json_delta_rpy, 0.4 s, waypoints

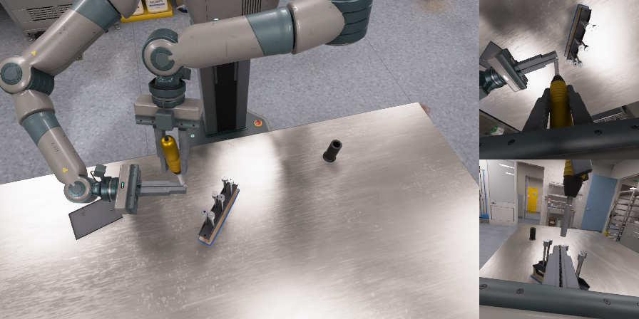R 564 -268 181, 18 98 -9, 98 -18 0, 2. L 577 -266 325, 39 -14 -91, 34 94 0, 33. Camera 922 -217 922, -48 15 -87, 25 97 3

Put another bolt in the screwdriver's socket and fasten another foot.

{"right": {"position": {"x": -0.3, "y": -0.1, "z": 0.1}, "grip": 0.00}, "left": {"position": {"x": -2.0, "y": 3.4, "z": -6.5}, "grip": 0.00}}
